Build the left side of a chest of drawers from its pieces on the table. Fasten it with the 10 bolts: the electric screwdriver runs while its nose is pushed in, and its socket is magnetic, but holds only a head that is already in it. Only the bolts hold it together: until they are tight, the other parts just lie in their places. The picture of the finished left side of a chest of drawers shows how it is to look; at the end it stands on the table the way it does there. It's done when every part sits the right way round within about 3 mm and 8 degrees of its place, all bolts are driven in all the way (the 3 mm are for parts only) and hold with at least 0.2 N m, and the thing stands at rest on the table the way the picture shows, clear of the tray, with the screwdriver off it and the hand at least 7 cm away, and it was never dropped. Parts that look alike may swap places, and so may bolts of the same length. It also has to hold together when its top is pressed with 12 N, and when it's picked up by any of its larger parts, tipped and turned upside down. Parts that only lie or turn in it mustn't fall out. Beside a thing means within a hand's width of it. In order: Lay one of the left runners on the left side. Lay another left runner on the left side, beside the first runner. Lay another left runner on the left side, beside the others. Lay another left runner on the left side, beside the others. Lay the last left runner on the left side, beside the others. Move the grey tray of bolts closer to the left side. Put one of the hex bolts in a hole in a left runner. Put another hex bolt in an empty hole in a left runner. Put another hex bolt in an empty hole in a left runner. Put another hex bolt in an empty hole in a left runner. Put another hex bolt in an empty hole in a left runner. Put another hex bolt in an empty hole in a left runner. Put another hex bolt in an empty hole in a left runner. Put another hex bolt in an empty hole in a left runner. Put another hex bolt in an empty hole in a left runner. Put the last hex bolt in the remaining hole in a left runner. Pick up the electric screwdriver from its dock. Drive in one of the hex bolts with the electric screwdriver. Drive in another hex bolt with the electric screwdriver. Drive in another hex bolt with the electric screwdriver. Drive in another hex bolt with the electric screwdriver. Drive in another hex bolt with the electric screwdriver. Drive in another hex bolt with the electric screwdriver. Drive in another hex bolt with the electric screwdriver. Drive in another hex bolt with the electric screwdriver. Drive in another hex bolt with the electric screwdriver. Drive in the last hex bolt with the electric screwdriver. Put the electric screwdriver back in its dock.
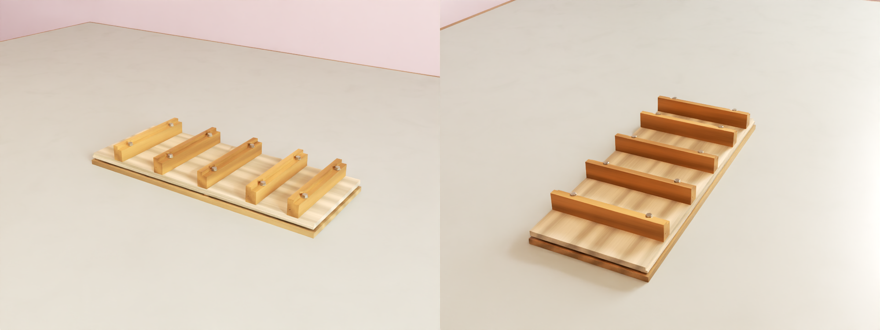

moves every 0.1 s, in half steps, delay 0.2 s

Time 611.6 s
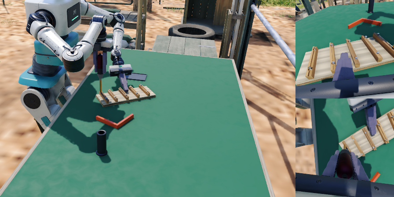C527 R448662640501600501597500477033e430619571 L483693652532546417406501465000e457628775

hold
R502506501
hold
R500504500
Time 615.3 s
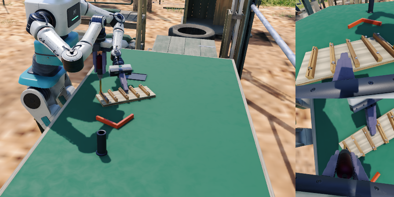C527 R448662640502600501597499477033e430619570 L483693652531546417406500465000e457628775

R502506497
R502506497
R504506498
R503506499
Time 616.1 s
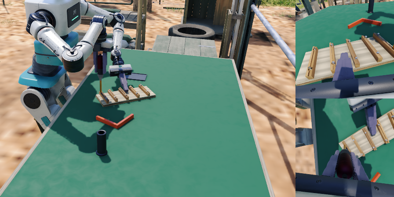C527 R448662640500600501597500477033e430619570 L483693652532546417406501465000e457628774

R500506500
R499506502
R497506501
hold
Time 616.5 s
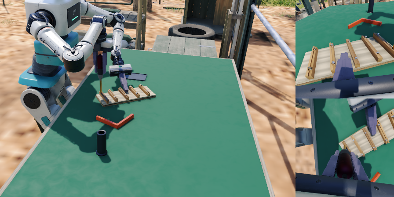C527 R448662640501600500597499477033e430619571 L483693652532546417406501465000e457628775

R498504499
R497506498
R497506498
R498506496
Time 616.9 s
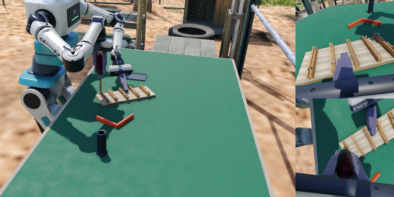C527 R448662640501600500597499477033e430619571 L483693652531546417406500465000e457628775

hold
R499506497
R501506498
hold
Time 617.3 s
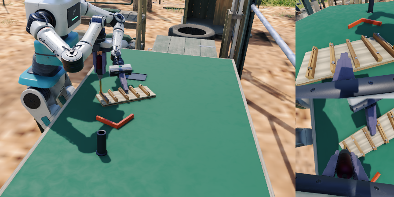C527 R448662640502600501597499476033e429619570 L483693652531546417406500465000e457628775

hold
hold
hold
R501506498
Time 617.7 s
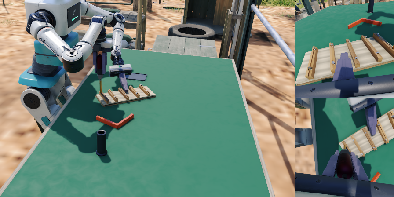C527 R448662640501600501597499476033e430619570 L483693652531546417406500465000e457628775

hold
hold
hold
hold
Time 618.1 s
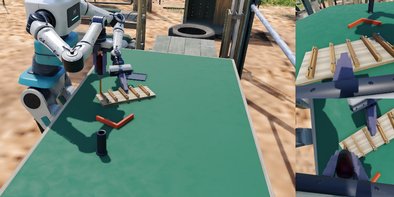C527 R448663640501600501597499477033e430619570 L483693652532546417406500465000e457628775

Re501510503
hold
hold
hold
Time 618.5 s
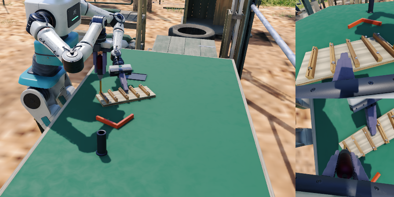C527 R448663640501600501597499476033e430620570 L483693652532546417406501465000e457628774

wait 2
L499522504
R499508497
hold
R501506498
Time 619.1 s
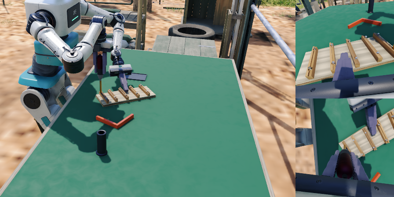C527 R448663640501600501597499476033e430620571 L483693652531546417406501465000e457628775

hold
hold
hold
hold
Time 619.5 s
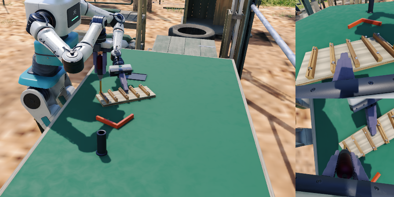C527 R448663640501600501597499477033e430620571 L483693652531546417406501465000e457628775

hold
hold
R499506497
hold
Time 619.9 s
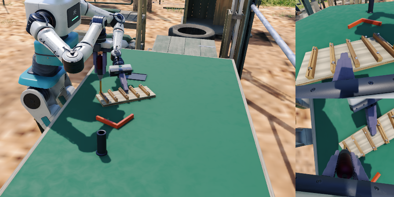C527 R448663640501600501597499477033e430620571 L483693652531546417406501465000e457628775

hold
hold
hold
hold
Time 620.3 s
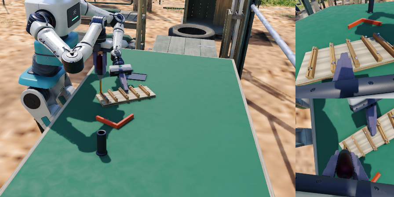C527 R448663640501600501597499477033e430621571 L483693652531546417406501465000e457628775

R501508498
hold
hold
R498504499
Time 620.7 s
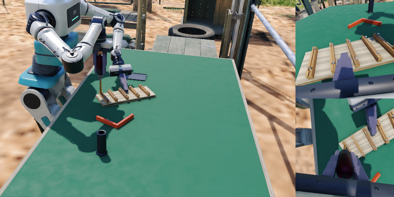C527 R448663640501600501597499476033e430621571 L483693652531546417406501465000e457628775

hold
R501506498
R501508498
hold
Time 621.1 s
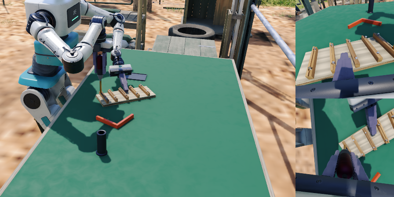C527 R448663640501600501597499476033e430621571 L483693652531546417406500465000e457628775

hold
hold
hold
hold
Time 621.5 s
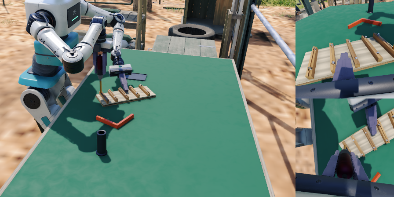C527 R448663640501600501597499476033e430621571 L483693652531546417406501465000e457628775

hold
hold
hold
hold
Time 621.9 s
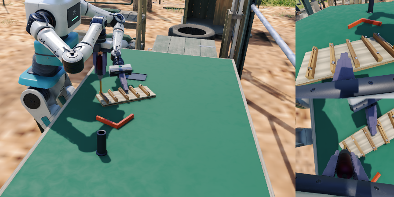C527 R448663640501600501597499476033e430621571 L483693652531546417406501465000e457628775

hold
hold
hold
hold
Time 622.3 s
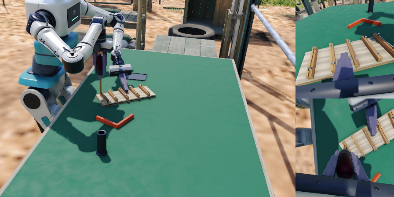C527 R448663640501600501597499477033e430621571 L483693652531546417406501465000e457628775

hold
hold
hold
hold
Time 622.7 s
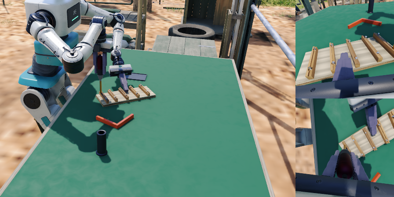C527 R448663640501600501597499477033e430621571 L483693652531546417406501465000e457628775

hold
hold
hold
hold
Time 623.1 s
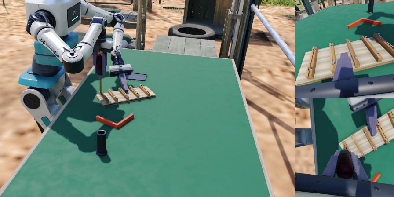C527 R448663640501600501597499477033e430621571 L483693652531546417406501465000e457628775

hold
hold
hold
hold
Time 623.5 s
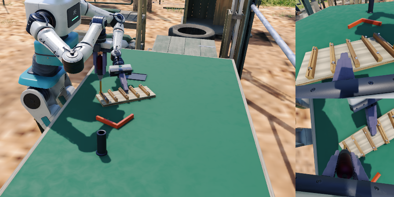C527 R448663640501600501597499477033e430621571 L483693652531546417406501465000e457628775

hold
hold
hold
hold
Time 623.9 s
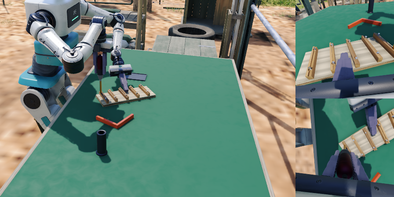C527 R448663640501600501597499477033e430621571 L483693652531546417406501465000e457628775

hold
hold
hold
hold
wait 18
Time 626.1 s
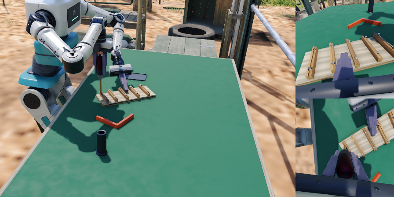C527 R448663640501600501597499476033e430621571 L483693652531546417406501465000e457628775

hold
hold
hold
hold
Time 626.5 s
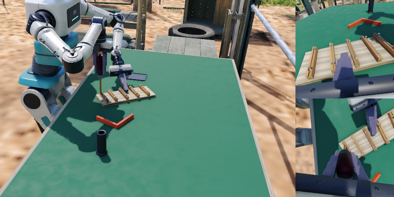C527 R448663640501600501597499476033e430621571 L483693652531546417406500465000e457628775

hold
hold
hold
hold
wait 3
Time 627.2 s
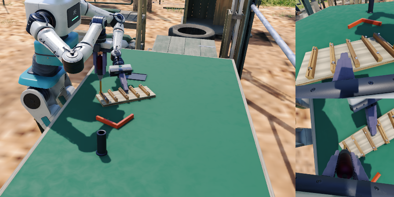C527 R448663640501600501597499476033e430621571 L483693652531546417406500465000e457628775

hold
hold
hold
hold
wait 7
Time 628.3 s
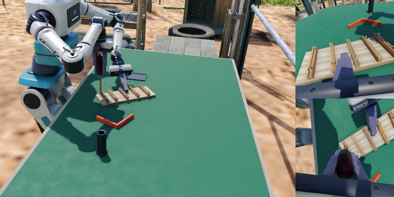C527 R448663640501600501597499476033e430621571 L483693652531546417406500465000e457628775

hold
hold
hold
hold
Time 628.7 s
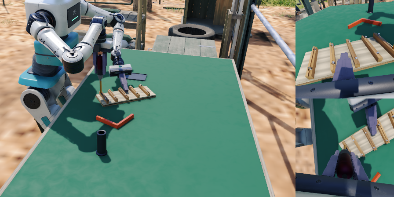C527 R448663640501600501597499476033e430621571 L483693652531546417406500465000e457628775

hold
hold
hold
hold
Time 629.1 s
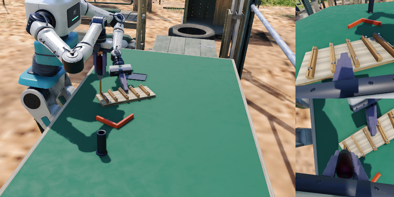C527 R448663640501600501597499476033e430621571 L483693652531546417406500465000e457628775

hold
hold
hold
hold
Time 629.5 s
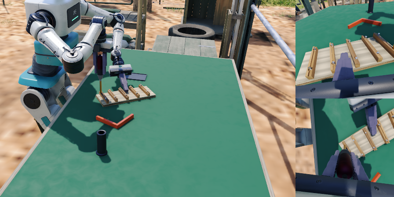C527 R448663640501600501597499476033e430621571 L483693652531546417406500465000e457628775

hold
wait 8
R501502498
R501498498e501490498
R501494498e503482495
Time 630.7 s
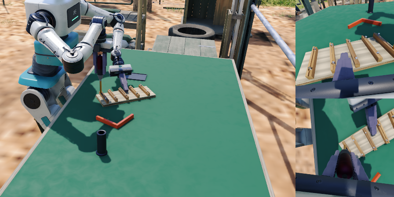C527 R448663640501600501597499476033e430621571 L483693652531546417406500465000e457628775

R501490498e503478495
R503484499
R503482499e506474499
R503484499
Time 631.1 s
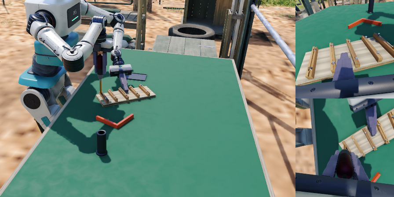C527 R448662640501600501597500477033e430618570 L483693652531546417406500465000e457628775

R503482499e503474495
R502482497
R504484493e497474491
R511486481e488466482
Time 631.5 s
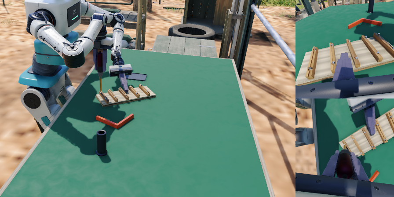C527 R448658640500600501597500477033e431613570 L483693652531546417406501465000e457628775

R522486464e474458471
R528486451e465464467
R529488442
R525492445
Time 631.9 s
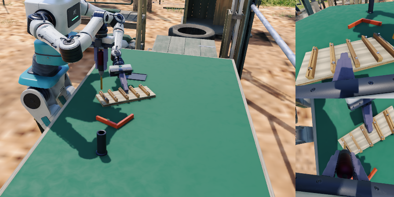C527 R451655635500600500597500477033e428606566 L483693652531546417406500465000e457628775

R523492455
R518494469
R513496480 L497520505
R508498488
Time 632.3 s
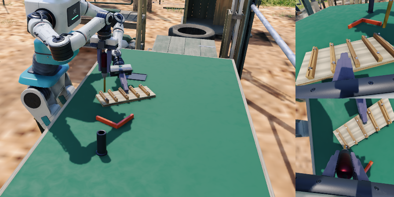C527 R456653624500600501597500477033e420603560 L483693652532546417406501465000e456628775

R503498495
hold
hold
hold
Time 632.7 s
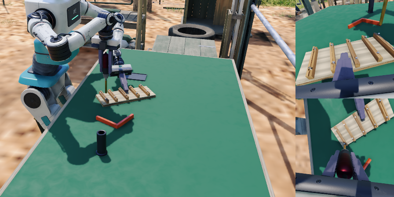C527 R458653621501600501597500477033e419603559 L483693652532546417406501465000e456628775

hold
hold
hold
hold
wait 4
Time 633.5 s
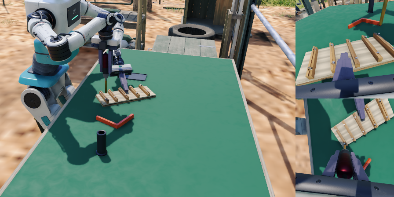C527 R458653621501600500597500477033e419603559 L483693652532546417406501465000e456628774

hold
hold
hold
hold
hold
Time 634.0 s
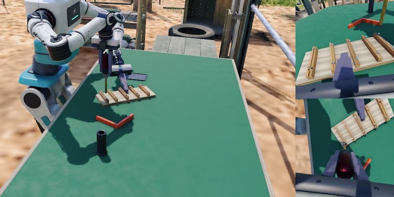C527 R458653621501600501597500477033e419603559 L483693652532546417406501465000e456628774

hold
hold
hold
hold
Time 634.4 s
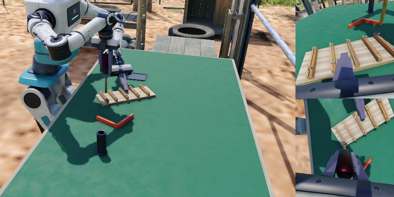C527 R458653621501600501597500477033e419603559 L483693652532546417406501465000e456628774

hold
hold
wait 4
R502504501
R502512501
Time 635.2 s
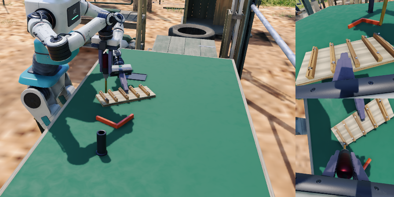C527 R458653621501600501597500477033e419603559 L483693652532546417406501465000e456628774

R501522503
R499528504
R499524504
R501514503
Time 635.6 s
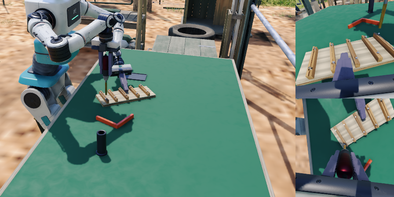C527 R458656621501600500597500477033e419604559 L483693652532546417406501465000e456628774

R499506502
hold
hold
R503500499
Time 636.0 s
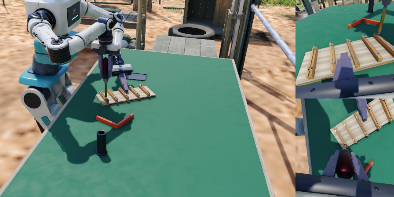C527 R458659622501600500597500477033e419606559 L483693652532546417406501465000e456628774

hold
hold
hold
R500502500
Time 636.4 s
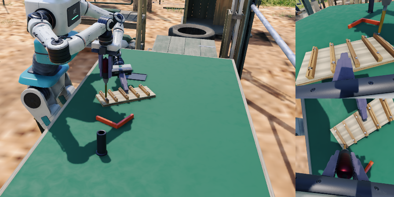C527 R458660622500600501597500477033e419606559 L483693652532546417406501465000e456628774

R501506498
R503506499
R503504499
R500506500
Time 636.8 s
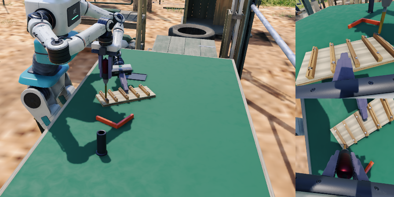C527 R458661622500600500597500477033e419606559 L483693652532546417406501465000e456628774

R500508500
L498522503
R501508498
hold
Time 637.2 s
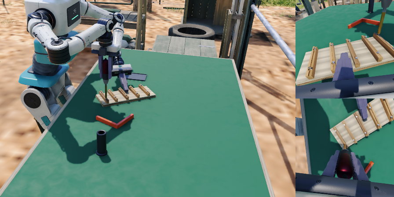C527 R458661622501600500597499477033e419606559 L483693652532546417406501465000e456628774

R500508500
R500508500
hold
hold
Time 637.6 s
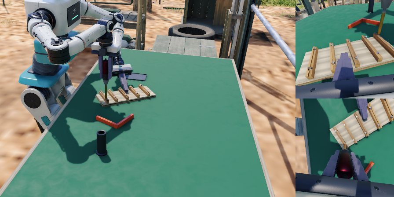C527 R458662622501600500597499477033e418607559 L483693652532546417406501465000e456628774

R501508498
hold
hold
R501508498
